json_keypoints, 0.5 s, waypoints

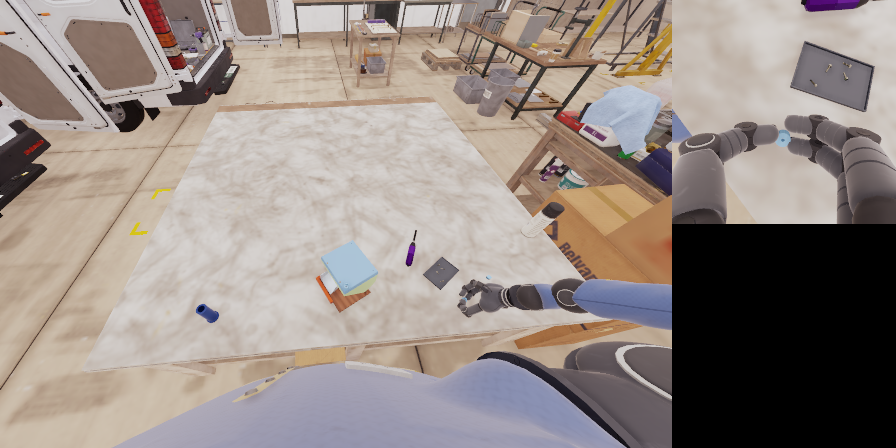R 426 -546 52, 33 28 -90, 76 -65 8, 8, tips 0 -18 158, 15 10 158, -15 15 160. Base. Head -4 51. Camera 128 -15 958, 62 -4 -78, -7 -100 -1
{"arm": {"points": [386.0, -579.6, 159.6, 415.7, -536.7, 50.7, 436.6, -554.6, 52.8], "thumb": [0.0, -17.8, 158.0], "index": [15.2, 9.6, 157.8], "middle": [-15.2, 15.0, 160.2]}, "base": [0.0, 0.0, 0.000], "head": [-0.066, 0.896]}

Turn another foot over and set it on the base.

{"arm": {"points": [358.5, -633.3, 116.1, 433.9, -567.4, 49.2, 447.1, -582.1, 52.5], "thumb": [0.0, -13.2, 155.8], "index": [15.2, 9.9, 157.9], "middle": [-15.2, 8.6, 157.4]}, "base": [0.0, 0.0, -0.001]}
